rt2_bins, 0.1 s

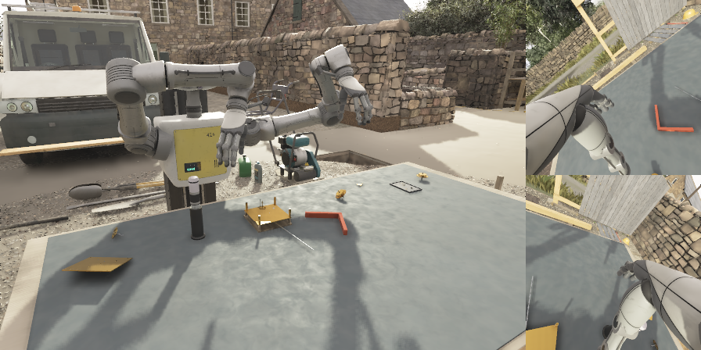R 525 -6 264, 0 0 -100, 78 -63 0, 104, tips 8 -19 128, 24 129 123, 7 132 121, -11 135 116. L 514 437 348, 0 0 -100, -100 0 0, 104, tips 9 10 133, 25 -112 135, 6 -113 135, -11 -113 131. Base. Camera 1404 -378 549, -84 44 -33, 46 89 -1

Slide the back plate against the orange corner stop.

0 125 139 117 128 129 107 0 128 128 128 128 128 128 128 128 128 128 128 128 128 128 128 128 128 128 0 128 128 128 128 128 128 128 128 128 128 128 128 128 128 128
